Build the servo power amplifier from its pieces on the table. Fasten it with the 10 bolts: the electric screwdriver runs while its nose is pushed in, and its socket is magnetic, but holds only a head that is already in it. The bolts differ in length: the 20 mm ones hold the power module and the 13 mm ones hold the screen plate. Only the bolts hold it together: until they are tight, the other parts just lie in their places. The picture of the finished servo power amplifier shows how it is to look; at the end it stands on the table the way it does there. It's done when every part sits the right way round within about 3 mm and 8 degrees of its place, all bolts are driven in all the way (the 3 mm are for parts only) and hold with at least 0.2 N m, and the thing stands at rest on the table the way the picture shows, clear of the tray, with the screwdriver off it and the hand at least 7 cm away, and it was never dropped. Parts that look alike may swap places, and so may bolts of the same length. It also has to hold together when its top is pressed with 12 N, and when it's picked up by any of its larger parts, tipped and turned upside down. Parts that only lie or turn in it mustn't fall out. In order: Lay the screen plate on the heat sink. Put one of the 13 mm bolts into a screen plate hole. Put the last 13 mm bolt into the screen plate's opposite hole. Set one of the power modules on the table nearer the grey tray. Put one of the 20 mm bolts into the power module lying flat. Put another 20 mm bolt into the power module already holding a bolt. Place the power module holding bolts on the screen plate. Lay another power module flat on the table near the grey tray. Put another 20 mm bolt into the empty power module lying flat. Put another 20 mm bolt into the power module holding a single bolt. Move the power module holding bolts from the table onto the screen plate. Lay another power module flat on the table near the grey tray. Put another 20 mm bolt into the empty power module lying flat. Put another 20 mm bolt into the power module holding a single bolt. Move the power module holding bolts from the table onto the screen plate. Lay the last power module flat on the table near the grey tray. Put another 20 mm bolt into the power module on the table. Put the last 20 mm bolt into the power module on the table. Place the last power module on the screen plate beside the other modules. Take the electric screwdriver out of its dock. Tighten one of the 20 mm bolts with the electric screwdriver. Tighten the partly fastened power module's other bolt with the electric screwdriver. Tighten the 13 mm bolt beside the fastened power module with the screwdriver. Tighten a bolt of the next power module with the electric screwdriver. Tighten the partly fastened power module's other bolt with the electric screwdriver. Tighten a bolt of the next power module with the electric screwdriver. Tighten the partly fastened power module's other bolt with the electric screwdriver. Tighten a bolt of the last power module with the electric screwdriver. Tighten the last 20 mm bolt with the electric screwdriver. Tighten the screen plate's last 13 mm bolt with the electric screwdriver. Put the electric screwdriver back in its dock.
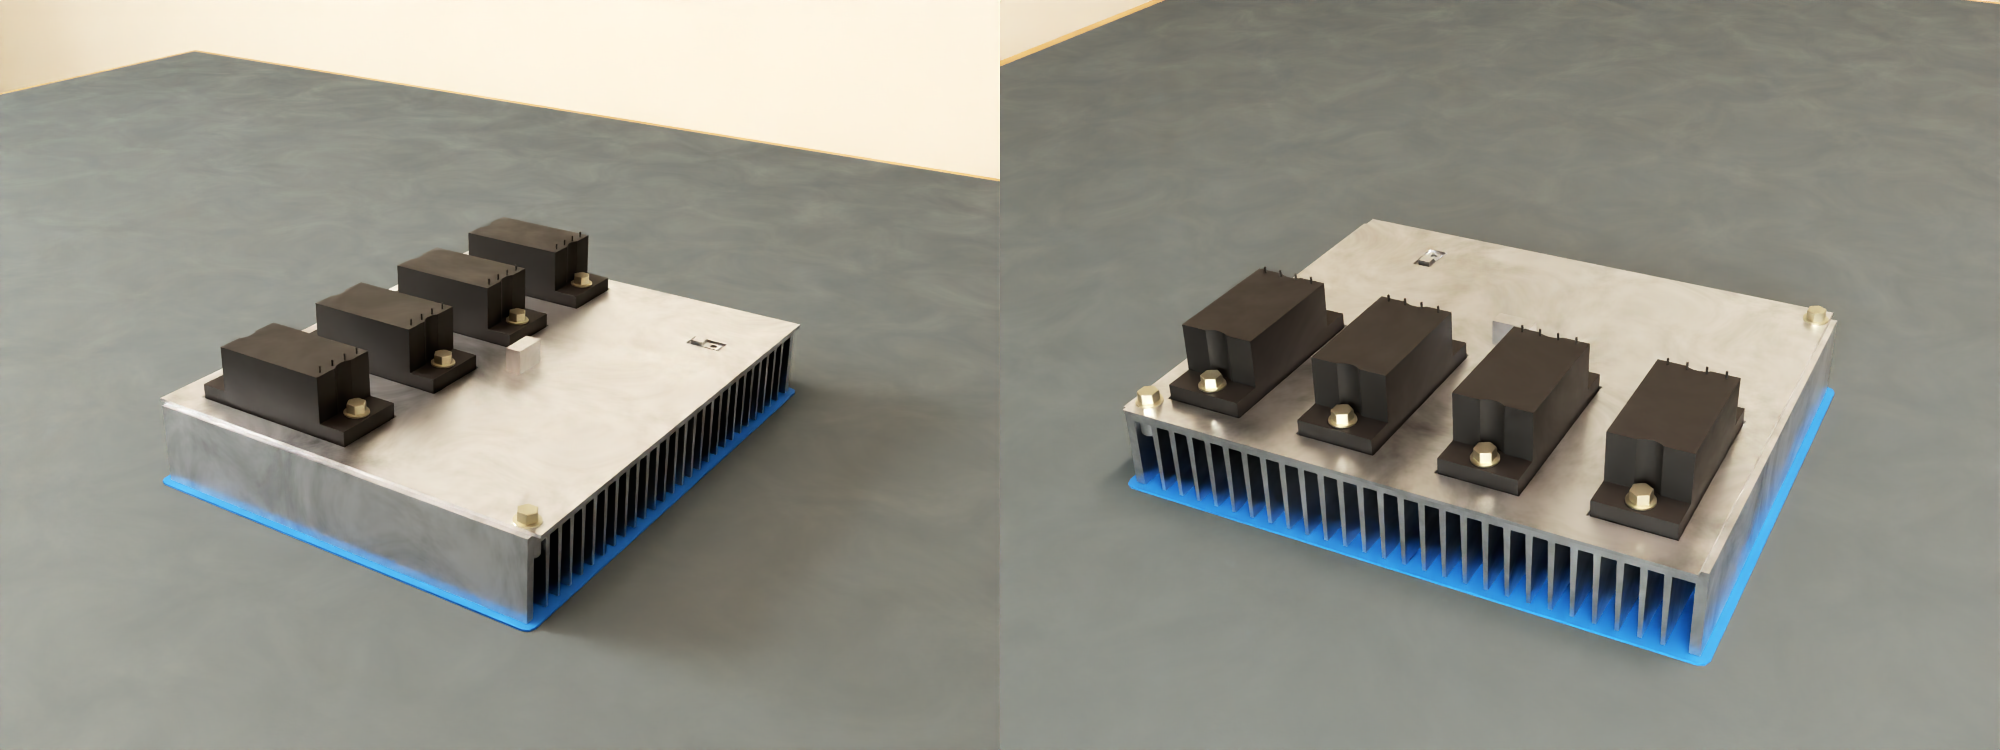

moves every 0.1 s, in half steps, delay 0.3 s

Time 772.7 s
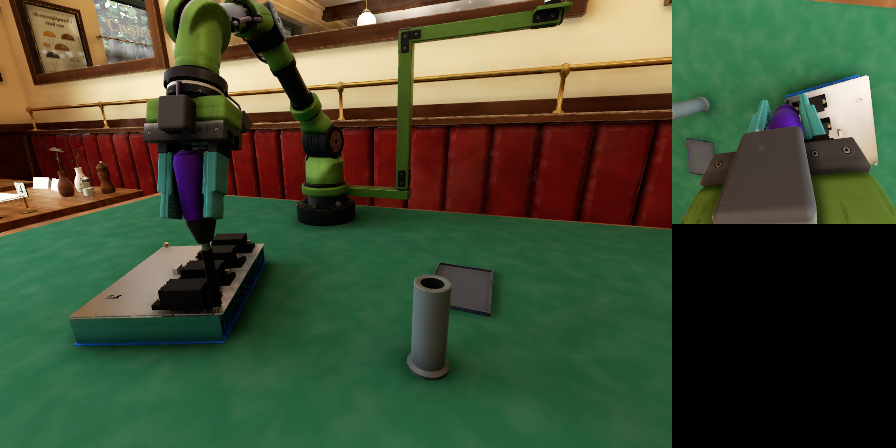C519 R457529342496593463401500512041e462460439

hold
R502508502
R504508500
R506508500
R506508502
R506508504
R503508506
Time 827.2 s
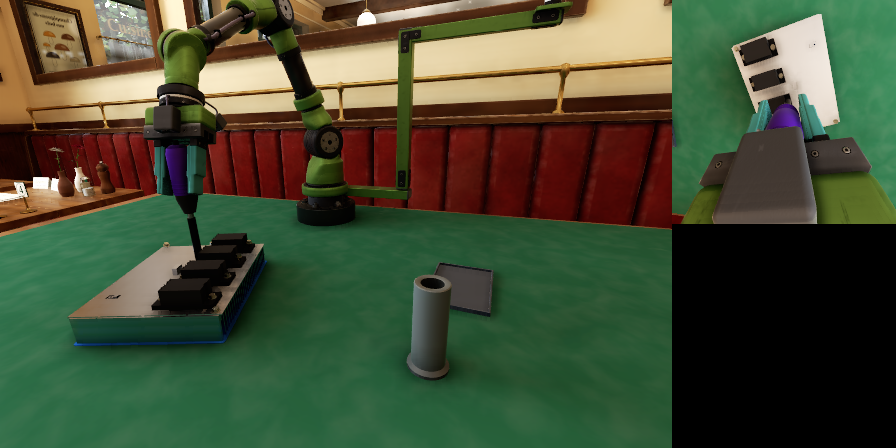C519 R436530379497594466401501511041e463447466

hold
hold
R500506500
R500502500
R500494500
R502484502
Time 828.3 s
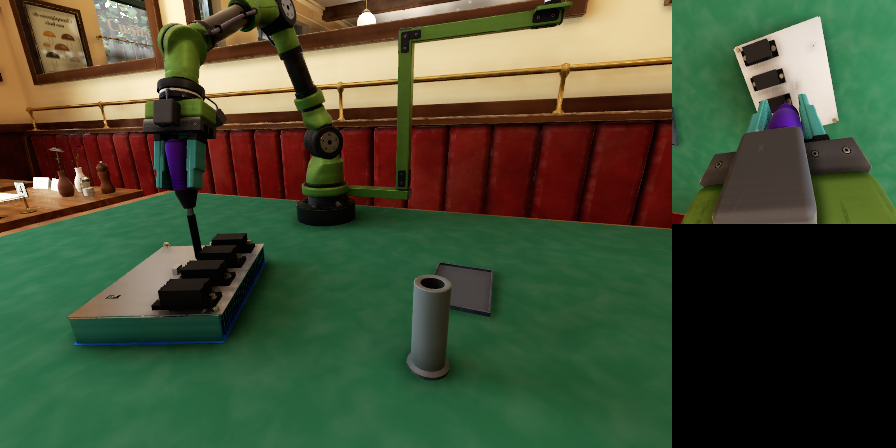C519 R436527379497594465401501511041e465446467

R554490500
R562498499
R560500499
R548506502
R528512502
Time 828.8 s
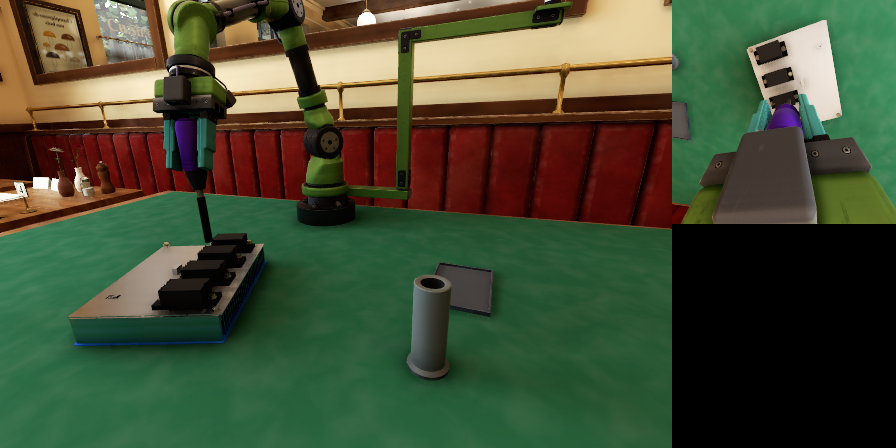C519 R443520379497594466401501512041e470444469

R512516499
R502516498
R498512500
R498508502
hold
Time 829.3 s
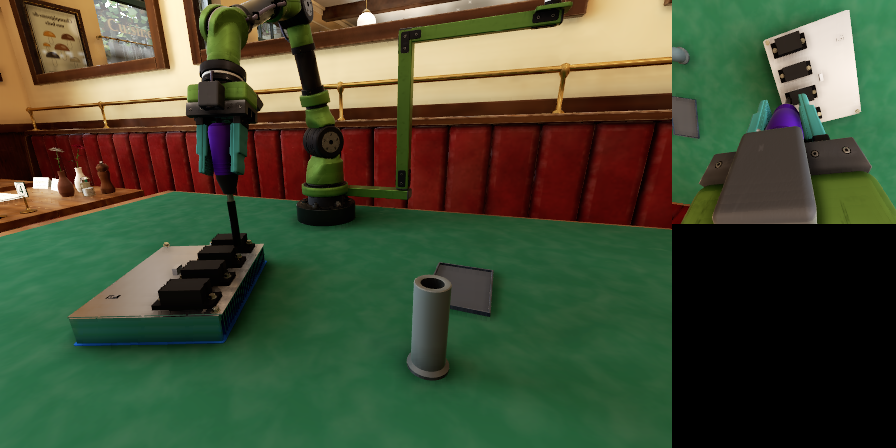C519 R453523379497594466401501511041e475443470

R500500500
hold
hold
hold
hold
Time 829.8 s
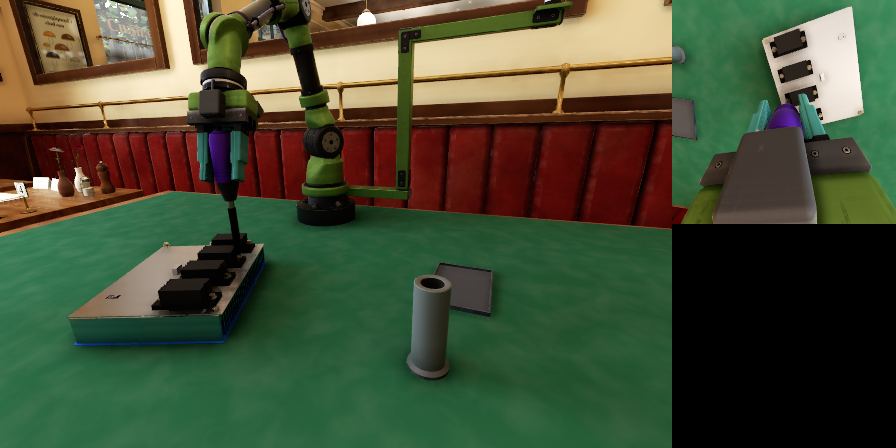C519 R453525379497594466401501511041e474444469

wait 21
R498500500
R498502500
R498502500
R500502500
R500504502
R500504502
R500504500
R500506500
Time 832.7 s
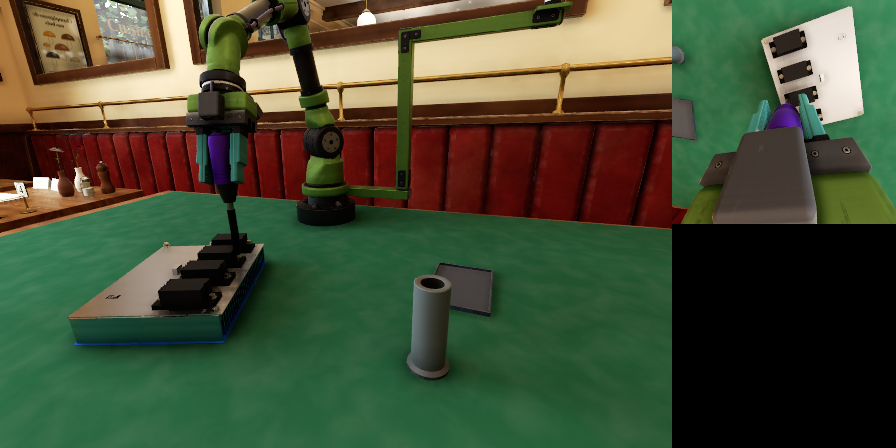C519 R453526379497594466401501512041e473444469

R500508502
R500508502
R500508502
hold
R500504500
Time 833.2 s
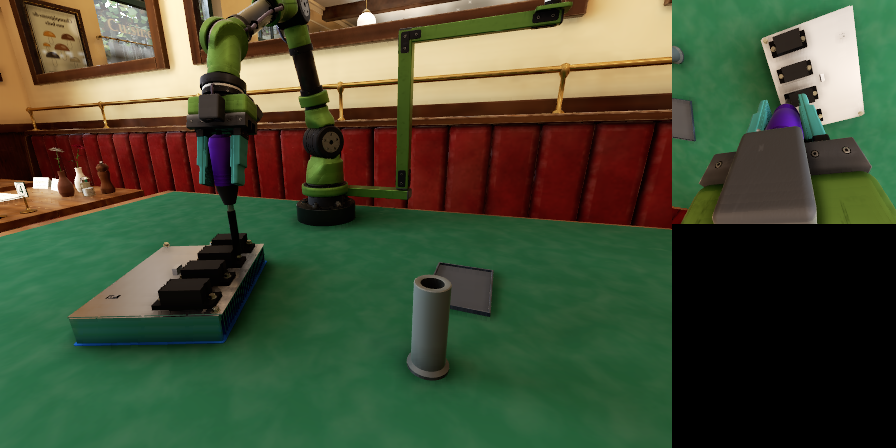C519 R453527379497594466401501511041e473444469

hold
hold
hold
hold
hold
hold
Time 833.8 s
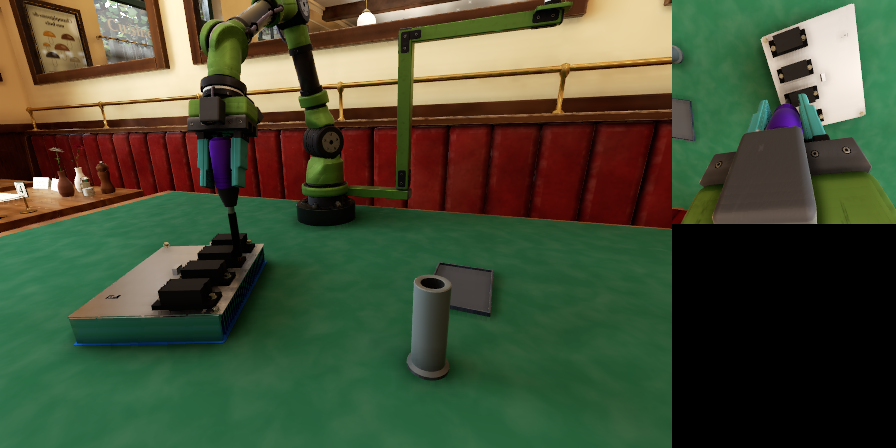C519 R453528379497594466401501512041e473444468

hold
hold
R500506500
hold
R500508500
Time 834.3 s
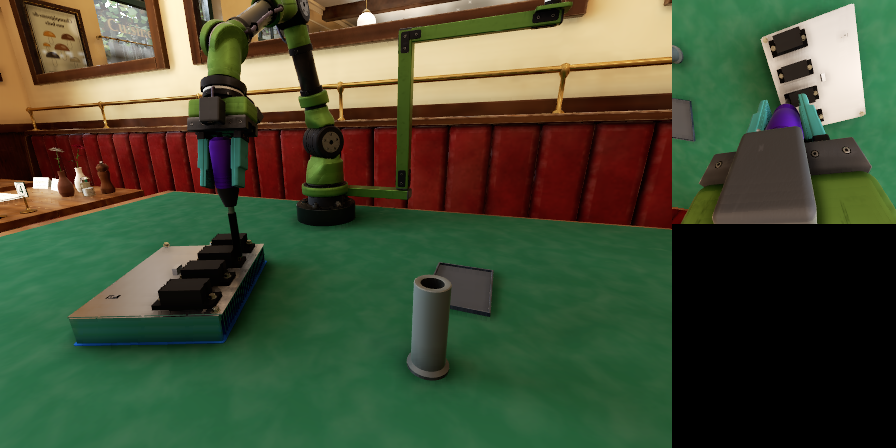C519 R453528379497594466401501512041e473444468

R500510500
R500510500
R500510500
R500510500
R500510500
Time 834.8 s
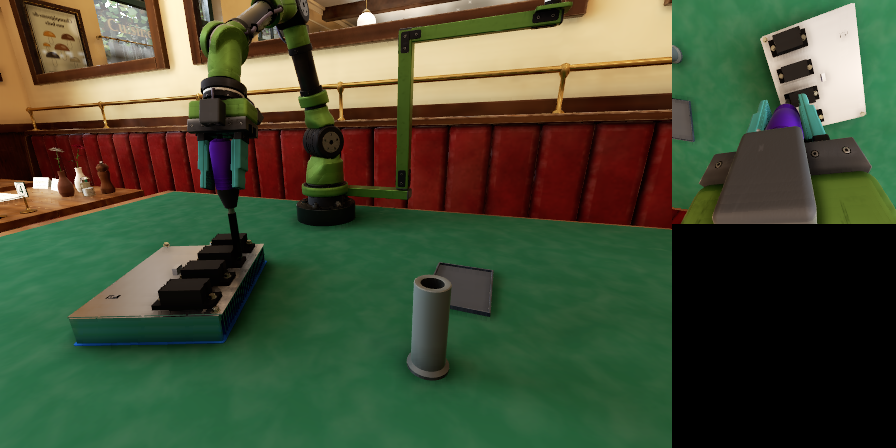C519 R453528379497594466401501512041e472444468

hold
R500510500
hold
R500510500
R500510500
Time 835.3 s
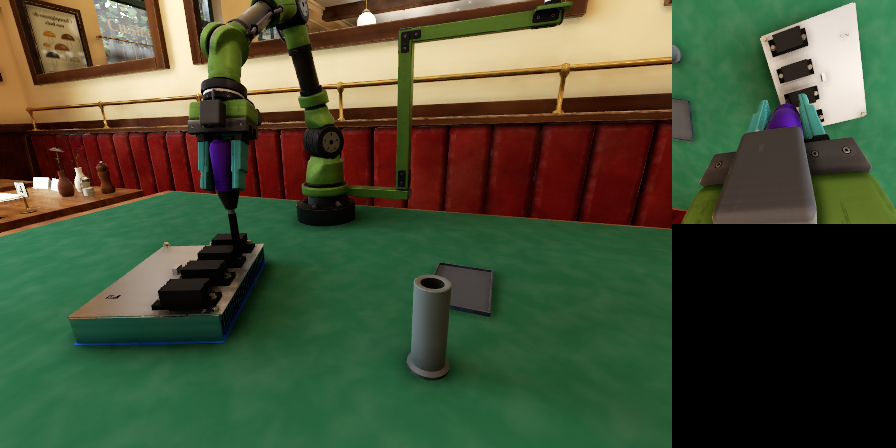C519 R453529379497594466401501511041e472444468

hold
R500510500
hold
R500510500
hold
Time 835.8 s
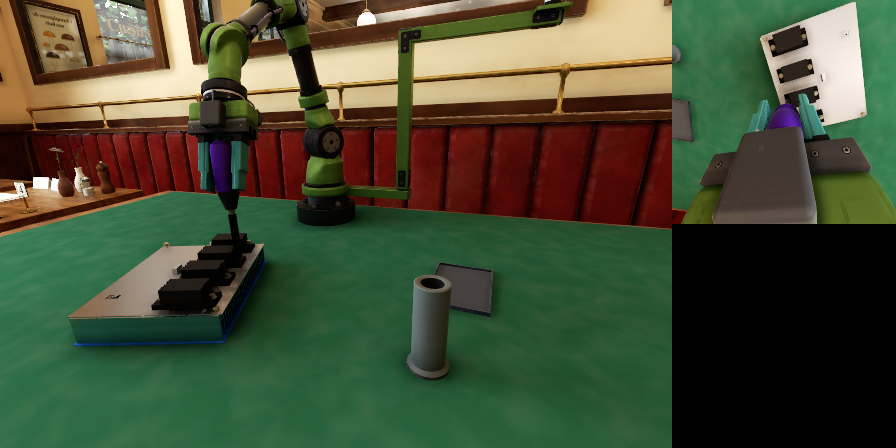C519 R453529379497594466401501511041e472444468

R500510500
R500510500
hold
R500510500
hold
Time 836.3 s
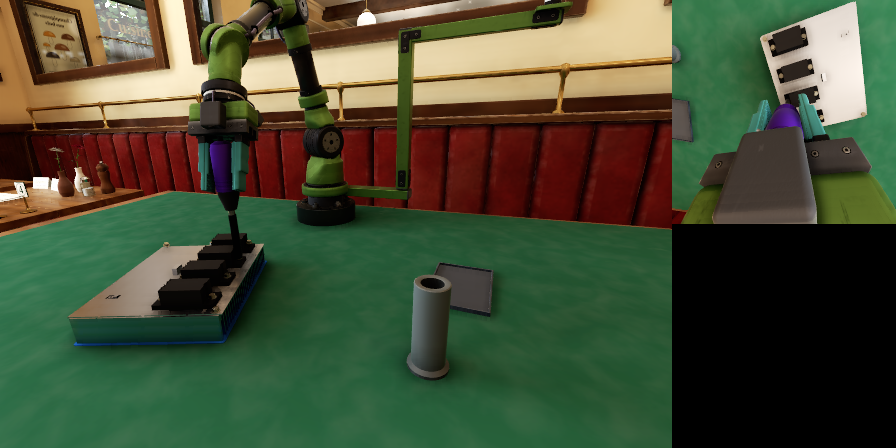C519 R453529379497594466401501511041e472444468

R500510500
R500512500
hold
hold
hold
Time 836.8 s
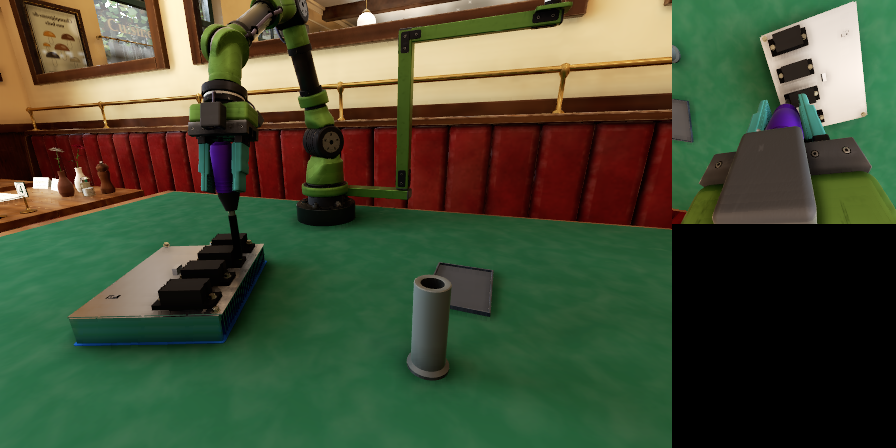C519 R453530379497594466401501511041e472444468

hold
hold
R500512500
hold
R500512502
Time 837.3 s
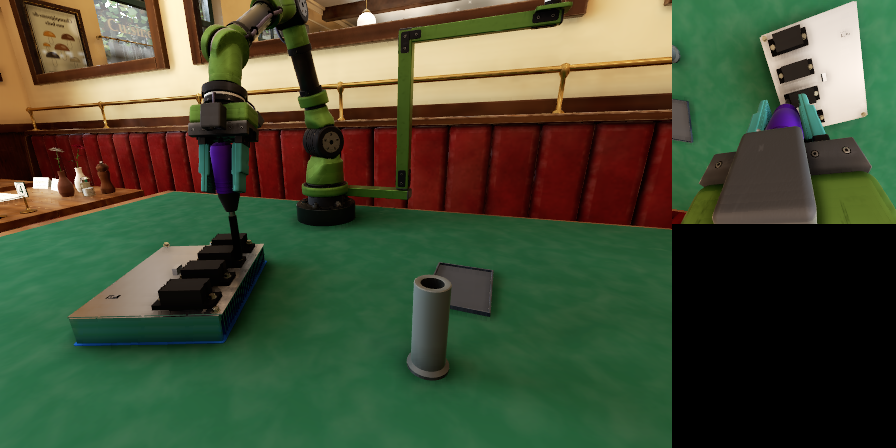C519 R453530379497594466401501511041e472444468

hold
hold
hold
hold
hold
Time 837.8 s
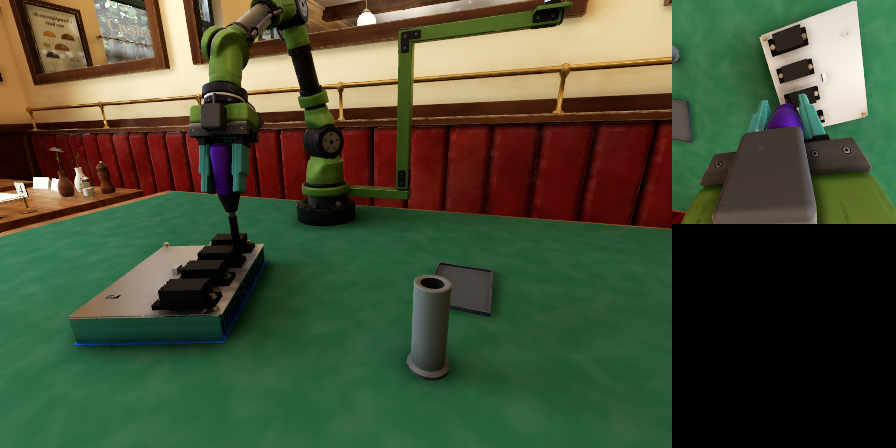C519 R453530379497594466401501511041e472444468

hold
hold
hold
hold
hold
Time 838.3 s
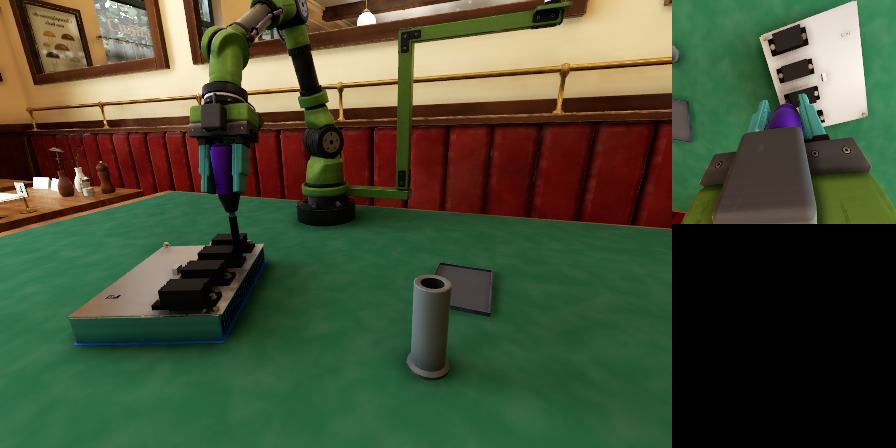C519 R453530379497594466401501511041e472444468

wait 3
R500508500
R500504500
R500498500
R500488500
R500478500
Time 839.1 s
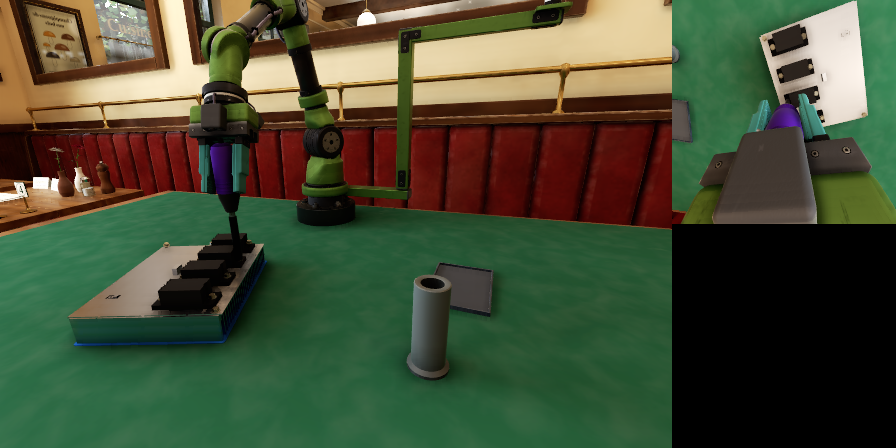C519 R453530379497594466401501511041e472444468

R502466498
R502462504
R501466512
R500474528
R500486548
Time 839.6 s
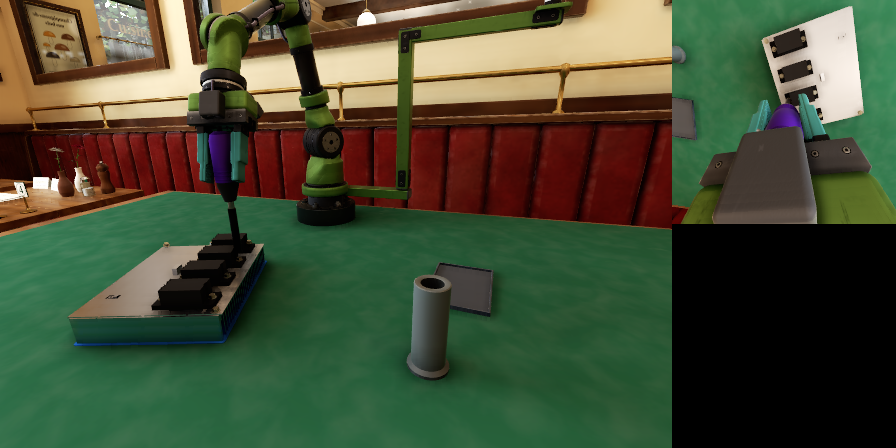C519 R453525379497594466401501511041e474444469

R501496556
R502502552
R503506540
R502512526
R501516512
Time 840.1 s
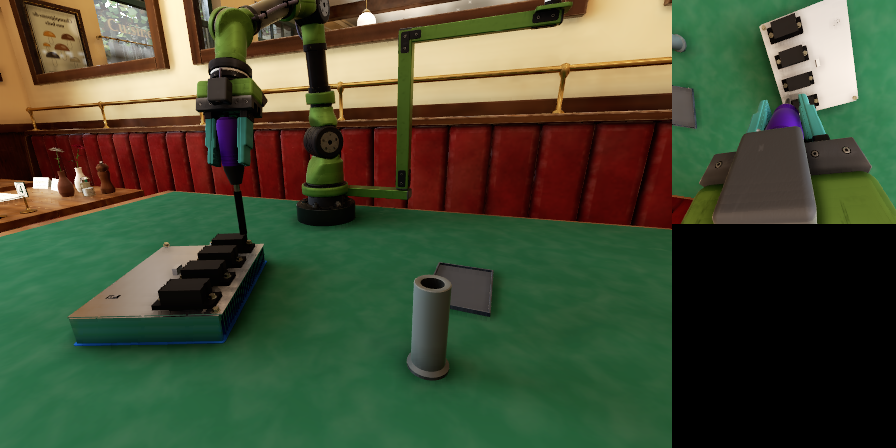C519 R454520390497594465401501511041e484442476

R500516504
R500514502
R498508500
R498502500
hold
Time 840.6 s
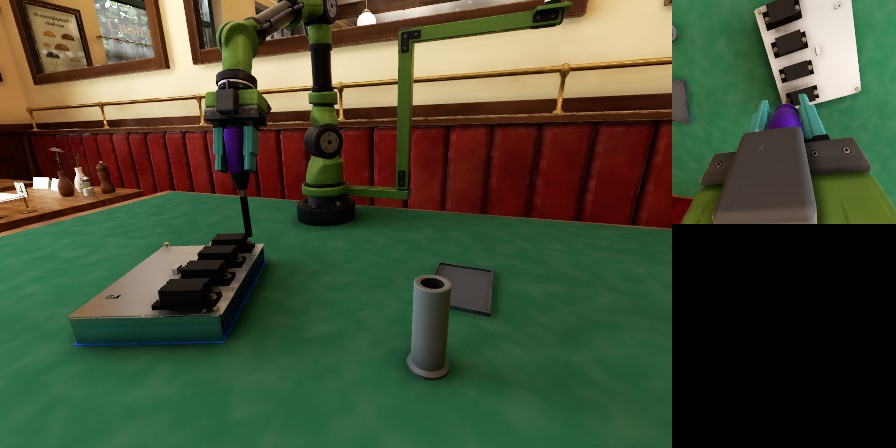C519 R454525395497594466401501511041e488441479

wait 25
R500500502
hold
R498502502
R498502502
R498502502
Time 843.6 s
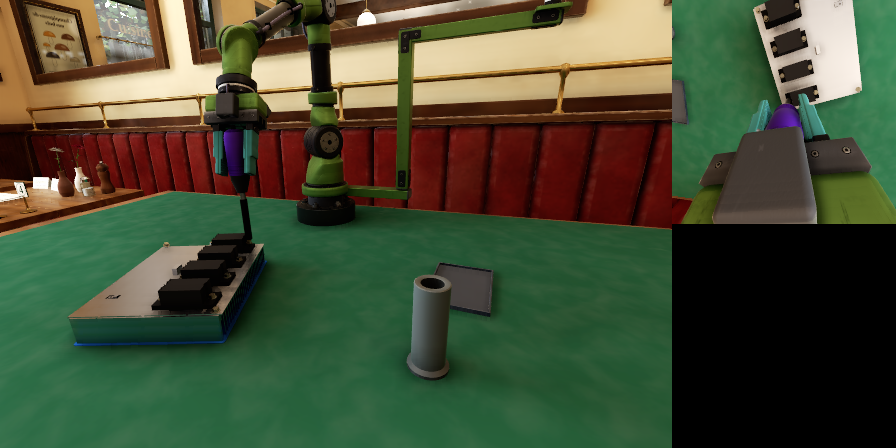C519 R454526395497594466401501511041e488441478

R500502502
R500504502
R500506502
R500508502
R500510502
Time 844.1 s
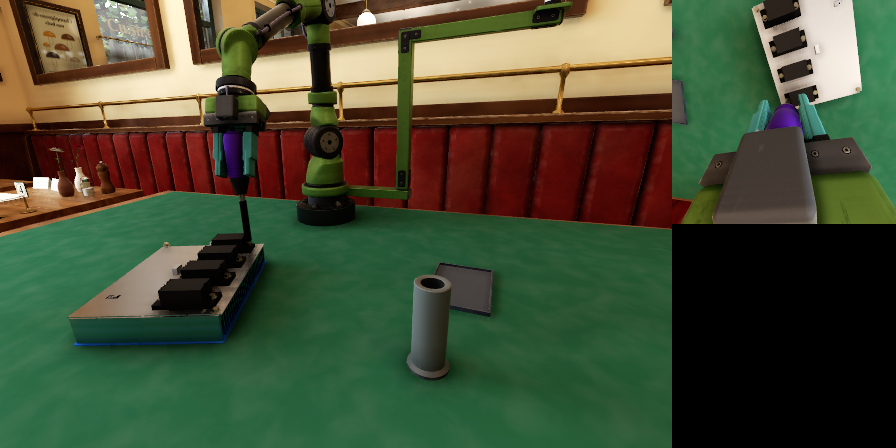C519 R453526395497594465401501511041e487441478

hold
R500508502
R500508502
hold
R502504502
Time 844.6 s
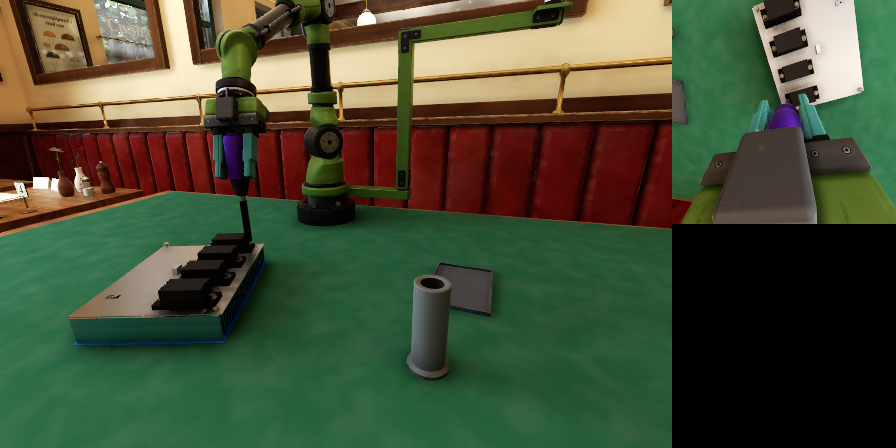C519 R453527395497594465401501512041e487441478

hold
hold
hold
hold
hold
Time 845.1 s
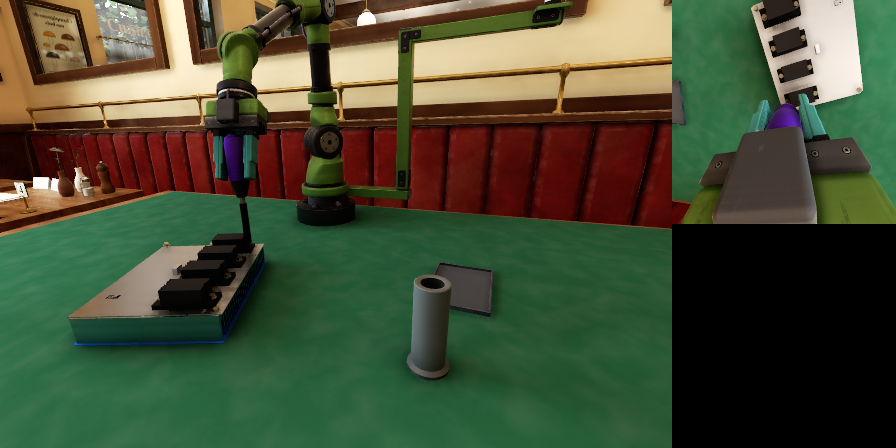C519 R453528395497594465401501511041e487441478

hold
hold
hold
R500506502
R500508502
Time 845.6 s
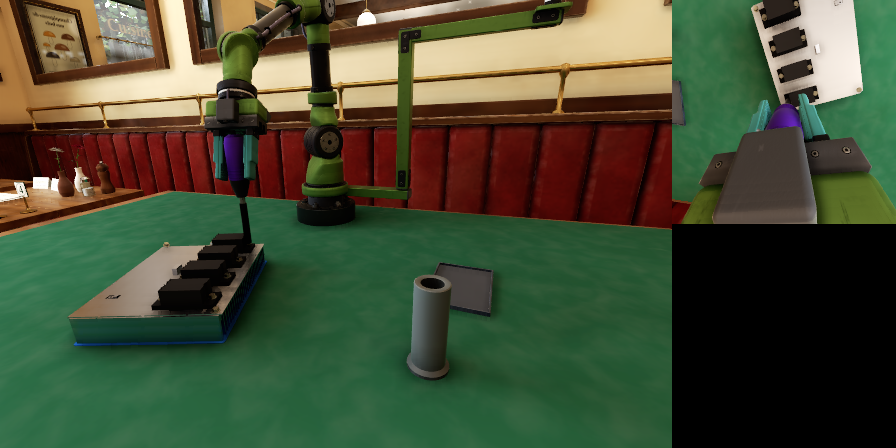C519 R453528395497594465401501511041e487441478

R500510502
R500510502
R502510502
R502510502
hold
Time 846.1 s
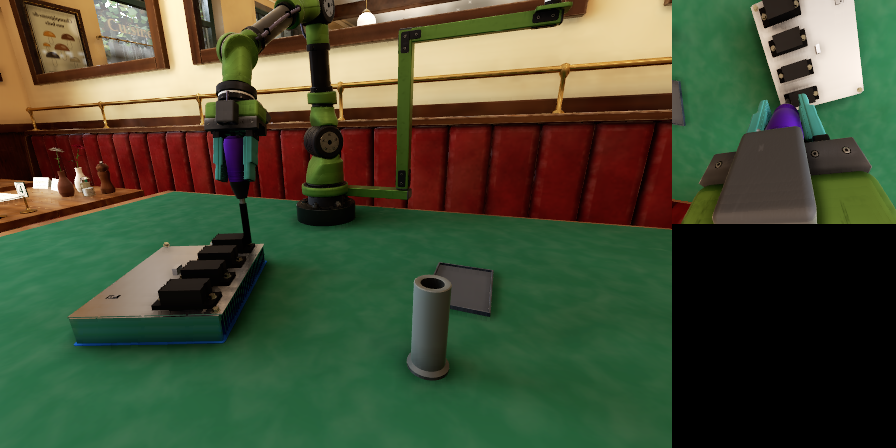C519 R453528395497594465401501511041e487441478

hold
R502510502
hold
hold
R500510502
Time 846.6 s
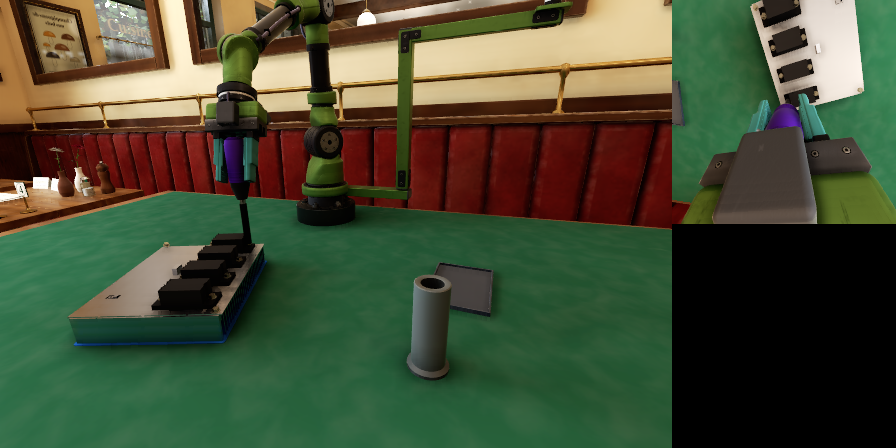C519 R453529395497594465401501511041e486441478

hold
R500510502
hold
R502512502
hold
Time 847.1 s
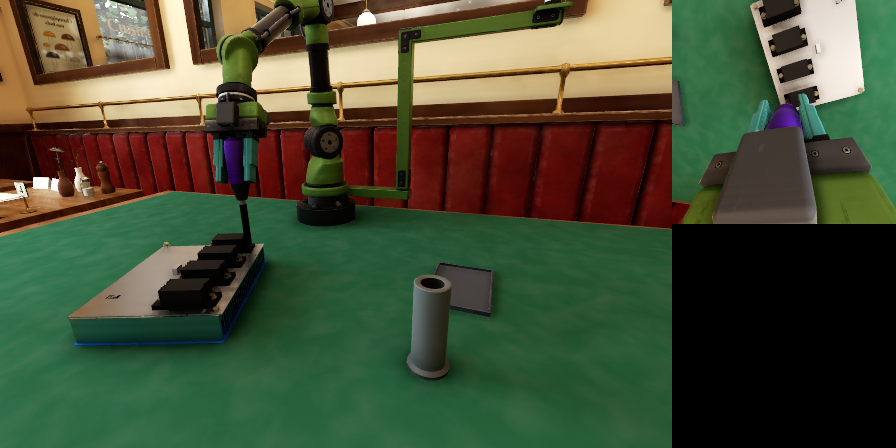C519 R453529395497594465401501511041e486441478

hold
R500512502
hold
hold
hold
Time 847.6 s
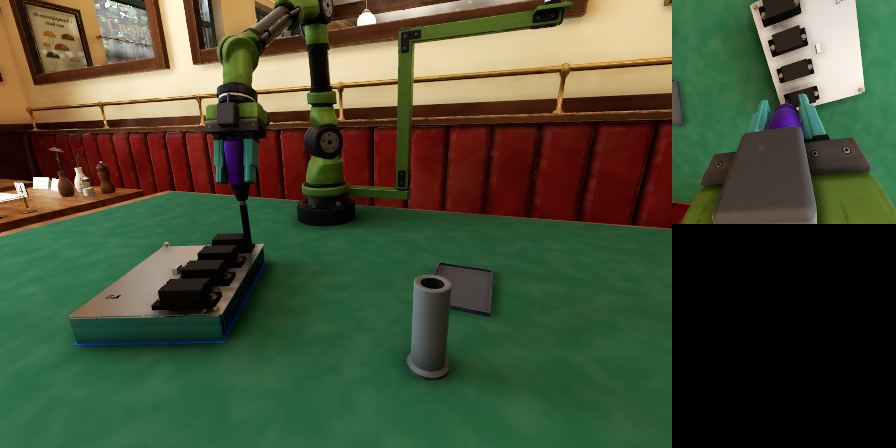C519 R453529395497594465401501511041e486441478

hold
hold
R502512502
hold
hold
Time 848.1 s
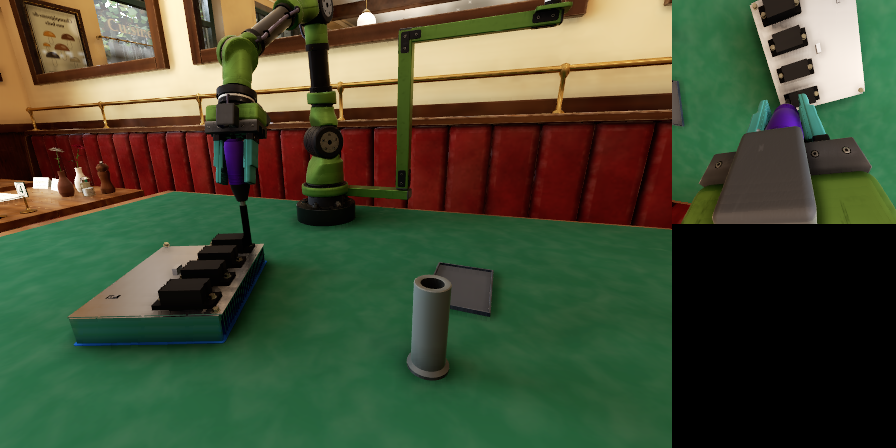C519 R453530395497594465401501511041e486441477

hold
hold
R500512502
hold
hold
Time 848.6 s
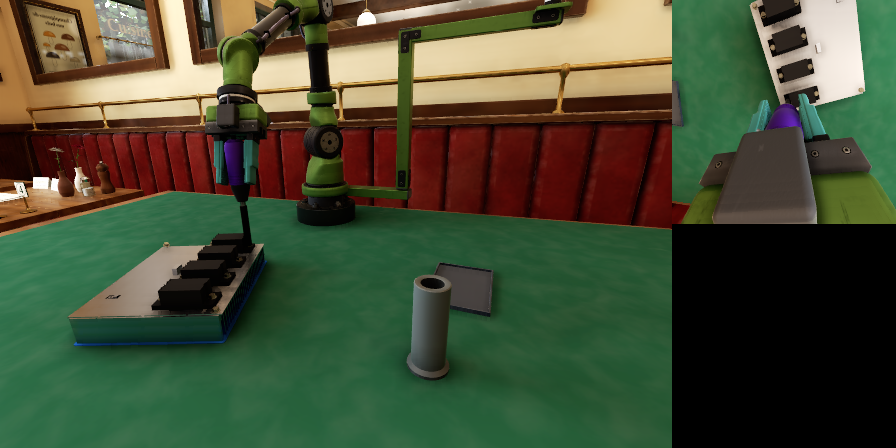C519 R453530395497594465401501511041e486441477

hold
hold
hold
hold
hold
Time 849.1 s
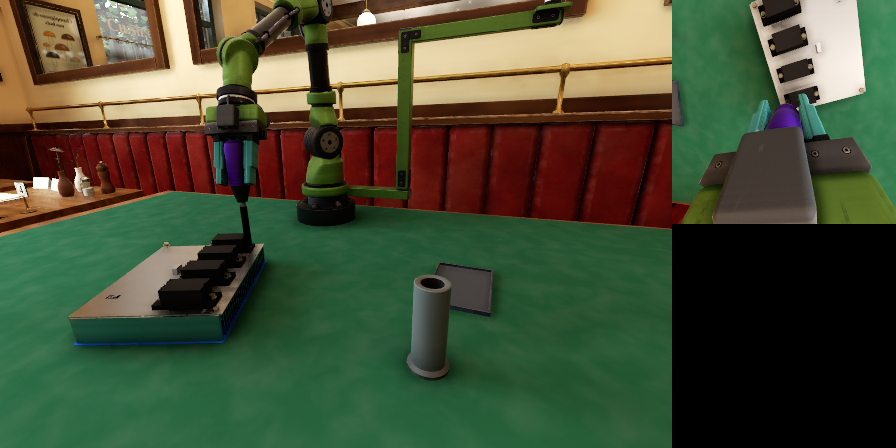C519 R453530395497594465401501511041e486441477

hold
hold
hold
hold
hold
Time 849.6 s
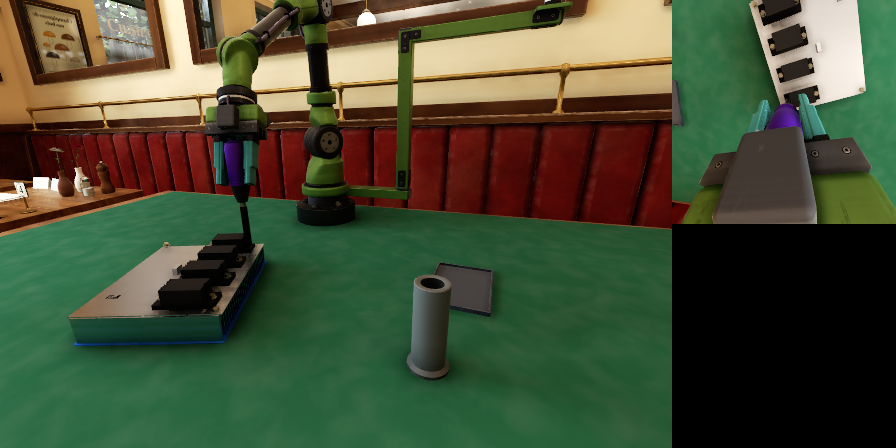C519 R453530395497594466401501511041e485441477

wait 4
R500508502
R500504502
R502496502
R502486502
R502476502
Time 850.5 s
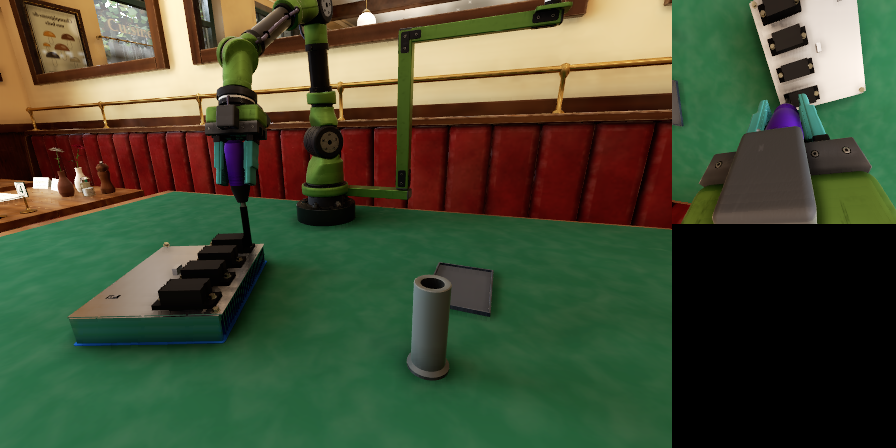C519 R453530395497594466401501511041e486441477

R502464500
R494462500
R482466499
R464476499
R446490500
